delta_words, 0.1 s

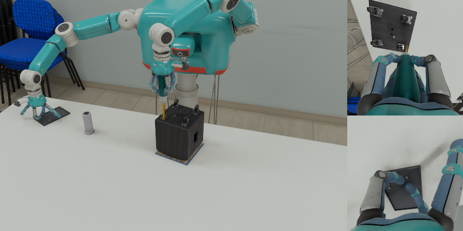R -657 915 1398, 0 100 0, 13 0 99, 8, tips 0 -11 111, 96 0 108, 0 11 111, -96 0 109. L -46 624 1133, 0 100 0, 45 0 -89, 26, tips 0 20 122, 20 0 122, 0 -20 122, -21 0 122. Base. Camera 1693, -1 55 84, 100 1 0

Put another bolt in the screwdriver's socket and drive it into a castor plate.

R left 1 down 6 cw 1 open 1t500501500i500500500m500500500r500500500 L right 1 down 5 away 1 tipaway 0 close 15t501470480i458502463m502541466r540502467 B500500500
